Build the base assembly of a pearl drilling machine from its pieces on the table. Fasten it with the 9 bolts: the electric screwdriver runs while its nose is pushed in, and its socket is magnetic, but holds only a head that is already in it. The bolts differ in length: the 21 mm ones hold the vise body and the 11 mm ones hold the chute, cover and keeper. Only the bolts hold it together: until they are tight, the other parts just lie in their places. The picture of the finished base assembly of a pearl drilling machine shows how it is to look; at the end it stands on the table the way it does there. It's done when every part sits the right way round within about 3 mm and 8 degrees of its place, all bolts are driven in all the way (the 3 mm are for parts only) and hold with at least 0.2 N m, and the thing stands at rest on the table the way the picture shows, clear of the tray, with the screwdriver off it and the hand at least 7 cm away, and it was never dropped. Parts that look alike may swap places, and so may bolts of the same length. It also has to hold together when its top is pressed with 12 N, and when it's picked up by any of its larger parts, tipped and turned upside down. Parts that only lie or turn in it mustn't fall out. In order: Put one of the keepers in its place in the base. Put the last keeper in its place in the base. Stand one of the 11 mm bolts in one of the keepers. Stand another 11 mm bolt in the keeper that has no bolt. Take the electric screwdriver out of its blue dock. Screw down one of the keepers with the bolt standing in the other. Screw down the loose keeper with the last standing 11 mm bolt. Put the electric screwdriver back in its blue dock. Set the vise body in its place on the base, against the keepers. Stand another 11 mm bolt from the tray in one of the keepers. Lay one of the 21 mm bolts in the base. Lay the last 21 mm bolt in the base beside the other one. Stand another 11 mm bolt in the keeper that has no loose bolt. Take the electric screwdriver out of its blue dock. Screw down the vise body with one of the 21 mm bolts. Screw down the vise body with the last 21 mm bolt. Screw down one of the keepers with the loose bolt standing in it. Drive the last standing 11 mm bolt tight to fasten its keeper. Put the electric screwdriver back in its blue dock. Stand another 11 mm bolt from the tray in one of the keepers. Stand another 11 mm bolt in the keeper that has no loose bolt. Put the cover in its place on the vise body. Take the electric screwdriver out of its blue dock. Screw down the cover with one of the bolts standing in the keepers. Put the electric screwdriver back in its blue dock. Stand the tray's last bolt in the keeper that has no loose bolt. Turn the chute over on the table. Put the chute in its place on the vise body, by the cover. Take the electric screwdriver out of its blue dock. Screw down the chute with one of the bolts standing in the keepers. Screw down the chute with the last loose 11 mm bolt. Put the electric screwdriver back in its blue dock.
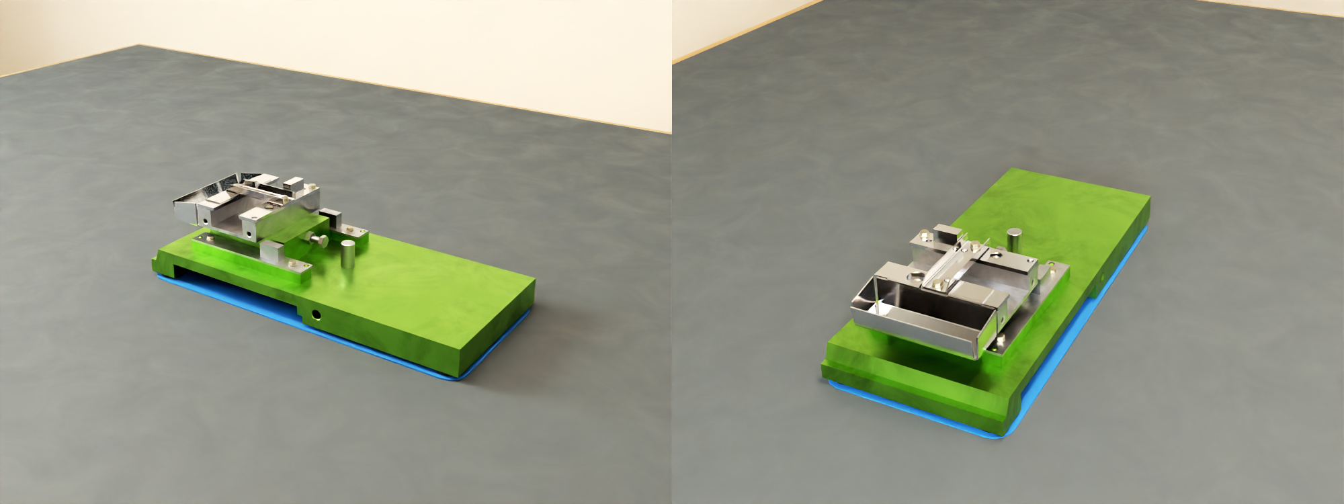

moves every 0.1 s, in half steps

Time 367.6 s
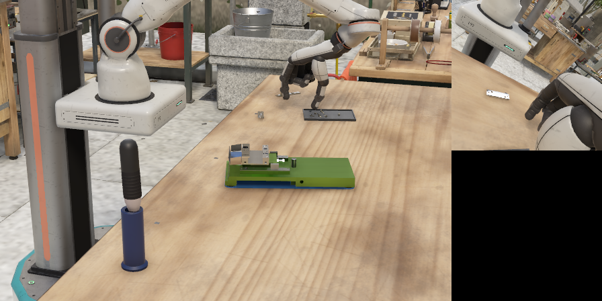C519 R558651774487599510416484552047t522520677i521613678m509562605r486557594l470556585e503551764

R484516496502500505500
hold
hold
hold
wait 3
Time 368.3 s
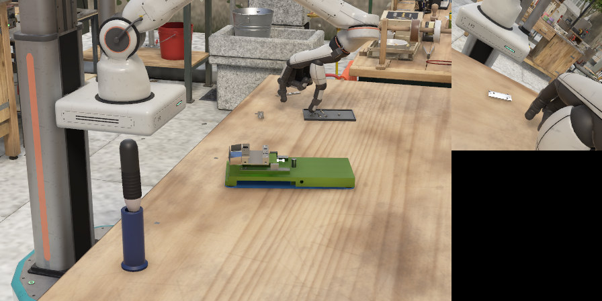C519 R557652774486598510417482552047t522520677i521613678m509562605r486557594l470556585e504552764

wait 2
R498500499
R499504502
R499504502
R498504499
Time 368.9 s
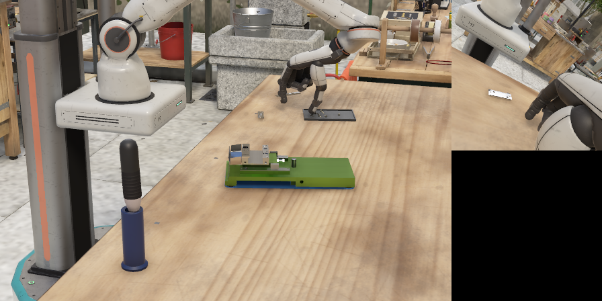C519 R557653774486598510417482552047t522520677i521613678m509562605r486557594l470556585e504552764

R496504498
R496504498
R498498499
hold
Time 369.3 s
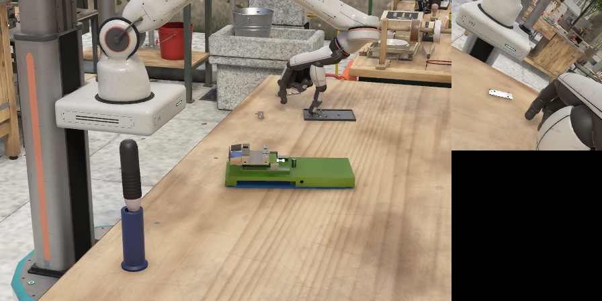C519 R557654774486598510417483552047t521520677i521613678m509562605r486557594l470556585e504552764

hold
hold
hold
hold
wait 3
